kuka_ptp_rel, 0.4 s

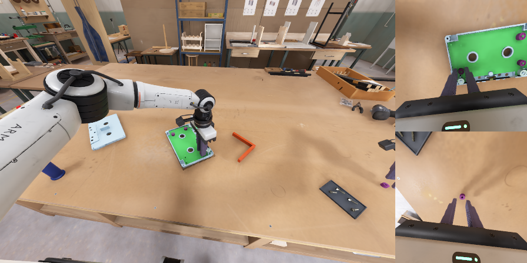R joints 79 60 -88 43 -109 81 -88, 477 -688 44, -9 -33 -94, 97 -26 0, 29. L joints 96 9 -114 69 -76 71 1, 534 43 36, 1 1 -100, 82 57 1, 23. Torso joints 300. Base. Camera 152 11 514, 72 9 -68, 13 -99 0

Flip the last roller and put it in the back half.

L: PTP_REL {A1 0.52, A2 0.12, A3 0.31, A4 0.12, A5 0.28, A6 0.55, A7 -0.08}
